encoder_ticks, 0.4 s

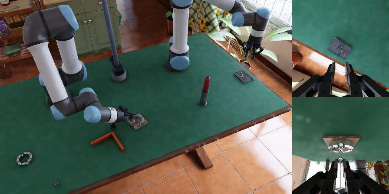R joints 7 18 129 138 39 78, 438 -53 831, -19 77 -61, -97 -25 -1, 12. L joints -66 -2 118 116 90 -125, 362 766 938, 0 0 -100, -86 -50 0, 26. Camera 1264 -281 1825, -66 25 -71, 38 92 -4
2123,2256,3521,3621,2489,2933,12,1302,2025,3387,3364,3071,622,26

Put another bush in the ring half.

2124,2260,3524,3632,2490,2935,7,1302,2025,3387,3364,3071,621,26
